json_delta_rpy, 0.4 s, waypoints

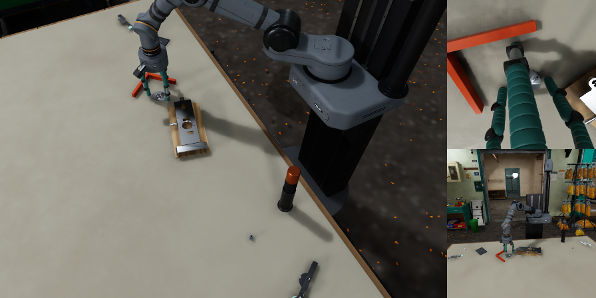R 525 -375 14, 0 1 -100, -96 29 0, 80. Base. Camera 742 654 1025, -25 -53 -81, -90 44 -2

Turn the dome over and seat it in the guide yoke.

{"arm": {"position": {"x": 12.5, "y": 12.3, "z": 2.5}, "rotation": {"roll": 0.0, "pitch": 0.0, "yaw": 1.8}, "grip": 0.57}}
